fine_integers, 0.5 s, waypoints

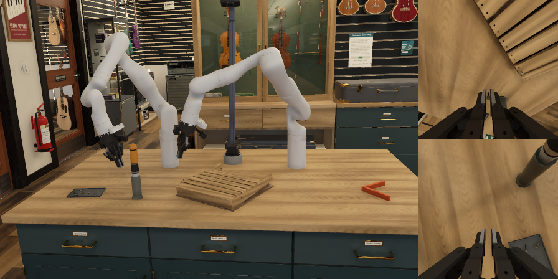R 375 -486 119, -3 30 -95, 97 -21 -10, 10. L 377 -199 163, 0 -31 -95, 91 40 -13, 6. Camera 2002 176 633, -96 -14 -24, -14 99 -4
37544,-48611,11928,-22516,-17823,-2379,981,37654,-19881,16300,15920,24798,-3901,593

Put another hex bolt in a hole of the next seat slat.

43482,-58565,8296,-25598,-17462,585,999,40603,-18109,15100,12188,28248,-1993,341
